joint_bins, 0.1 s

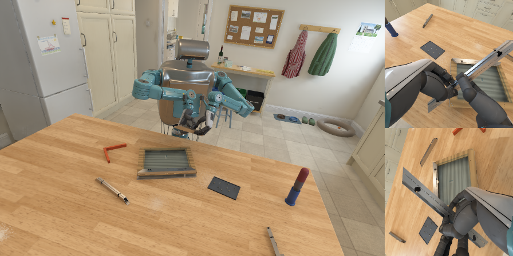R joints 106 20 -102 126 49 -99 -114, 507 -63 952, 89 31 -33, -7 -61 -79, 12, tips 17 28 107, 18 64 109, 6 45 63. L joints 75 24 -62 114 55 -86 114, 486 -27 940, -17 -67 -73, -86 -26 44, 10, tips 16 -32 125, 24 -57 126, 7 -58 126. Torso joints 231. Base. Camera 1419 -347 1501, -83 27 -48, 25 96 10

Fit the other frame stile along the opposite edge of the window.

128 128 128 128 128 128 128 0 128 128 128 128 128 128 128 128 128 128 128 128 128 128 128 128 33 128 129 128 128 127 128 128 128 128 128 128 128 128
